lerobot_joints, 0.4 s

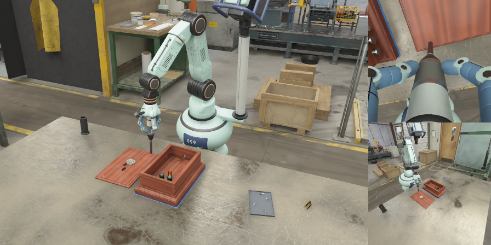R joints 22 1 127 7 40 108, 314 -126 140, 2 0 -100, -71 -70 -1, 29, tips 0 -23 144, 21 13 144, -18 9 143. Torso joints 180. Base. Camera 1561 565 907, -82 -34 -45, -39 92 2
{"j1.pos": 21.9, "j2.pos": 1.4, "j3.pos": 127.1, "j4.pos": 7.0, "j5.pos": 40.5, "j6.pos": 108.4, "grip.pos": 21, "thumb_x.pos": 0.0, "thumb_y.pos": -23.4, "thumb_z.pos": 143.9, "index_x.pos": 21.0, "index_y.pos": 12.7, "index_z.pos": 144.1, "middle_x.pos": -18.1, "middle_y.pos": 9.2, "middle_z.pos": 142.6, "t1.pos": 180.0, "forward.pos": 0.0, "left.pos": 0.0, "turn_left.pos": 0.0}

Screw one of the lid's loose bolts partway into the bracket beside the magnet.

{"j1.pos": 22.2, "j2.pos": -1.6, "j3.pos": 126.0, "j4.pos": 6.6, "j5.pos": 44.5, "j6.pos": 108.9, "grip.pos": 10, "thumb_x.pos": 0.0, "thumb_y.pos": -11.0, "thumb_z.pos": 138.4, "index_x.pos": 0.7, "index_y.pos": 0.9, "index_z.pos": 133.1, "middle_x.pos": -2.3, "middle_y.pos": 1.3, "middle_z.pos": 134.5, "t1.pos": 180.0, "forward.pos": 0.0, "left.pos": -0.1, "turn_left.pos": 0.0}
